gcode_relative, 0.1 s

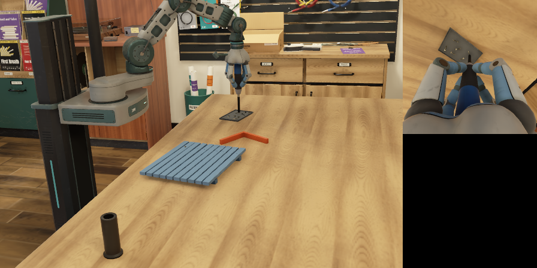R 493 417 903, 0 -1 -100, 41 91 -1, 25, tips 0 -22 155, 21 0 155, 0 22 155, -22 0 155. Base. Camera 994 -1666 1400, -30 90 -32, 95 30 -5

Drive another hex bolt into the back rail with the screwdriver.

G91 G1 X-0.2 Y0.6 Z0.0 A0.0 B0.0 C-6.2 S9.8
